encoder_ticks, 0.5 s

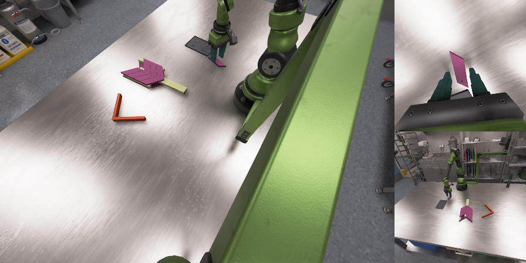R joints 3 16 -26 137 6 34 -30, 247 -127 791, 0 0 -100, 33 94 0, 42. Camera 11 450 1282, 21 -34 -92, -85 -52 0
2081,2233,1750,3606,2116,2431,1712,42

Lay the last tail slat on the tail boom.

2100,2261,1771,3611,2155,2395,1695,34
